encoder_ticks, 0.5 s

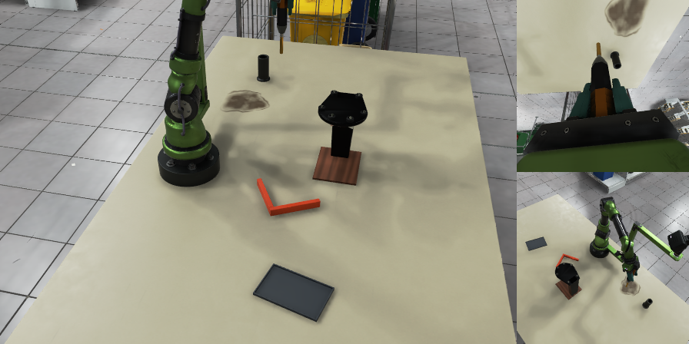R joints -13 8 50 90 -11 76 -64, 178 406 324, -8 43 -90, -98 -19 0, 35. Camera 465 -1109 898, -19 77 -61, 97 23 -1
1896,2137,2616,3074,1928,2916,1325,35

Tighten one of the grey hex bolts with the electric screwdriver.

2025,2001,2513,3108,1989,3041,1212,1
